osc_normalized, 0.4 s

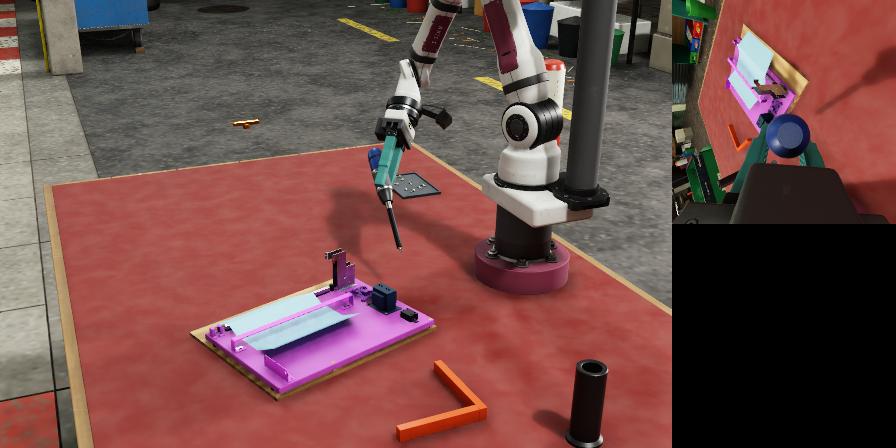R 219 -134 920, 48 52 -70, -49 -50 -71, 29. Camera 795 1218 1456, -31 -87 -38, -94 34 -2

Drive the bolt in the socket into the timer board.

[0.126, 0.198, 0.095, -0.326, -0.227, 0.640, 1.00]
